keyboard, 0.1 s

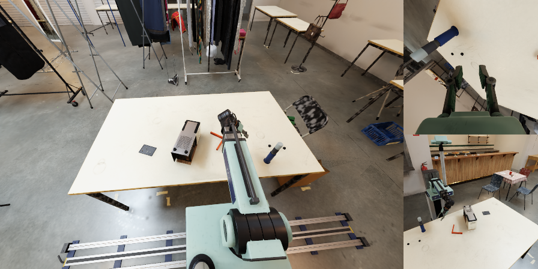R 277 704 553, 63 78 4, -69 54 48, 36. Base. Camera 1658, 0 78 63, 100 0 0

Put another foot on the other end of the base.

> d15 f2 w3 i3 e5 j2
